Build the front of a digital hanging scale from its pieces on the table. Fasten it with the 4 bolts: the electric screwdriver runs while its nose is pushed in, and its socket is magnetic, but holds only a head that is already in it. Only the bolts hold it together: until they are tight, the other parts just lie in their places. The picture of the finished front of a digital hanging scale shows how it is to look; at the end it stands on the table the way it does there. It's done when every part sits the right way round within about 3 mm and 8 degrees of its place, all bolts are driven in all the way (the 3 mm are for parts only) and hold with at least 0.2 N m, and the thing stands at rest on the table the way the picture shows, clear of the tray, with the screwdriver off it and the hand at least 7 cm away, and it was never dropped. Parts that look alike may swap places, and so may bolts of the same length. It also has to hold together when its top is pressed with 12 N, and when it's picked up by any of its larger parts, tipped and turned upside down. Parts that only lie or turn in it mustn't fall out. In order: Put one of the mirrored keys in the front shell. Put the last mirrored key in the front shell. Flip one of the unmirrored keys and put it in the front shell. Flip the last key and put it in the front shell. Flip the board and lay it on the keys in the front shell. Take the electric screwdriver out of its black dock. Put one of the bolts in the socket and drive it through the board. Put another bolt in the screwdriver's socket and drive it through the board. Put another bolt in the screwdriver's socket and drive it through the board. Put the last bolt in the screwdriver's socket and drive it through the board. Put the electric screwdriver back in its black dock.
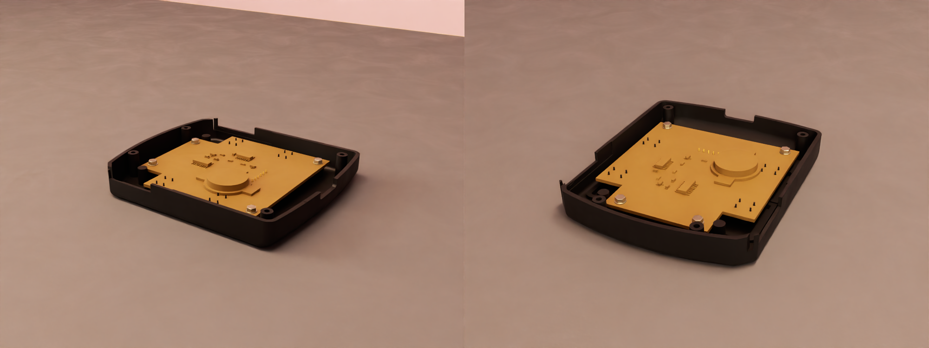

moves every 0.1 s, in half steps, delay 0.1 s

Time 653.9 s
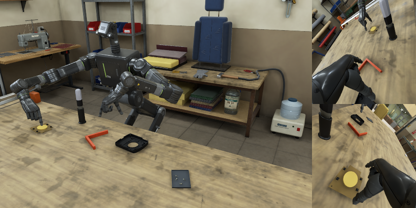C522 R322663594500600502576501435072t515488623i515605624m506544574r490540566l479539560e320623682 L435646576502600501598498522072t515512623i515394624m506457574r490460566l479461560e523630608

R496498506496500498500t500515502i500490502 L484500503502498502500
R491498509494500494500t500515501i500488501 L466502504502496502500i500509501
R491496513493500491500t500512500i500487500 L448506504504494504500t500497500i500505500
R487496515491502489500t500511500i500489500 L425508509506494506500i499505500
R487496513489502487500t500512500i500488500 L409512512508492507500t500501499i500505500
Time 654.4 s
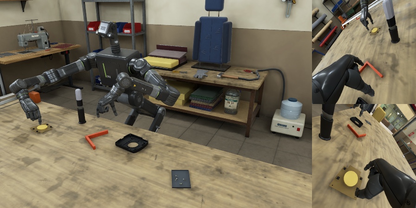C522 R321662595504600498576496435044t515507625i515589625m506544574r490540566l479539560e319624684 L427647577500600503597500524056t515503626i515408625m506457574r490460566l479461560e518633606

R487494511489500487500t500511500i500488500 L399512513508490507500t500506499i500505500
R487494513489500487500t500504500i500495500 L395514511507488509500i500505500
R489494513491500489500t501518496i501482497m500500498r500500498l500501498 L395516509507488509500i500505500
R491494511493502491500t503534490i504467490m501500497r500500497l501500497 L397520505507490509500i500505500
R495496508494500496500t504539485i505462485m501500497r500500497l501501497 L397522505507490509500i500505500
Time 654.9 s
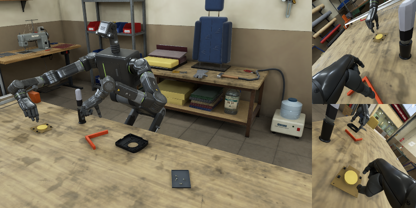C522 R318662597514598490574483435014t515527623i516568624m506544573r490540565l479539559e316628689 L403651579493599510595503532058t515509624i515416625m506457574r490460566l479461560e499641600

Rt499486503i498514503m500500502r500500502l500500502 L397524505507490509500i500505500
Rr500500502l500500502 L395522509509490509500i500505500
Rr500500502 L395520511509490509500i500505500
Rr500500501l500500501 L397522511507488509500i500505500
L395524507507488509500i500505500
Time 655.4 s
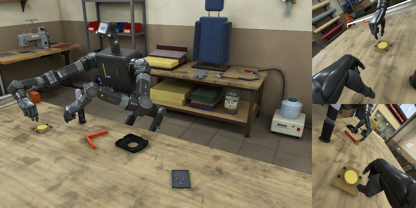C522 R317662598515598488574480436021t515522624i515573625m506544574r490540565l479539559e316629690 L380656580487598516592506539054t515508624i515423625m506457574r490460566l479461560e478646600

L402524503507490509500i500505500
Rt500499500 L416522500507492509500i500505500
L438518502506492506500i500505500
L458514501i500505500
L478506501500496502500i500505500
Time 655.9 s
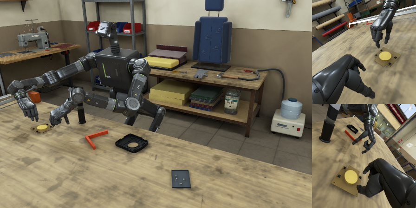C522 R317662598515598488574480436025t515519624i515574625m506544574r490540566l479539560e316629690 L357662581480595522588508547050t515508624i515431626m506457574r490460566l479461560e460648603

L492502501500498502500i500505500
Li500506500
Li500506500
Li501506500
Li501506500
